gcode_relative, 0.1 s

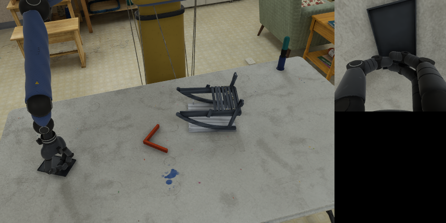R 845 -665 15, 4 -4 -100, -75 66 -6, 0, tips 0 -6 157, 15 6 159, -15 4 159. Base. Camera 1745 -294 1038, -74 11 -66, 21 98 -7

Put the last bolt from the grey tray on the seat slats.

M100 (middle) 0.0 1.1 0.5
